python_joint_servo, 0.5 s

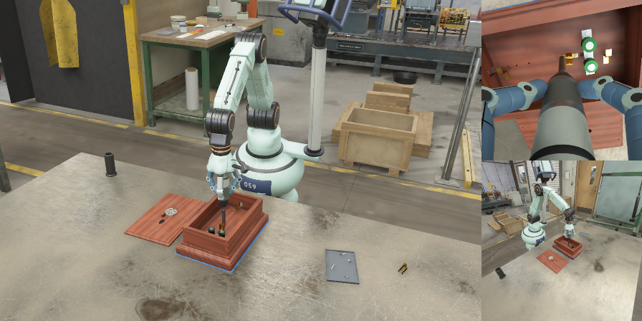R joints -5 16 96 1 57 47, 473 53 176, -1 3 -100, 74 -67 -3, 29, tips 0 -24 144, 20 13 144, -18 9 143. Torso joints 180. Base. Camera 1561 565 907, -82 -34 -45, -39 92 2
arm.servo_j([-0.094, 0.277, 1.678, 0.017, 0.995, 0.825])
arm.gripper.move(0.029)
arm.move_thumb(0.000, -0.024, 0.144)
arm.move_index(0.020, 0.013, 0.144)
arm.move_middle(-0.018, 0.009, 0.143)
torso.move(0.180)
base.move(0.000, 0.000, 0.000)

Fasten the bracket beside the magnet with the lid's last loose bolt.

arm.servo_j([-0.091, 0.280, 1.681, 0.018, 0.989, 0.822])
arm.gripper.move(0.015)
arm.move_thumb(0.000, -0.011, 0.138)
arm.move_index(0.001, 0.000, 0.133)
arm.move_middle(-0.002, 0.001, 0.134)
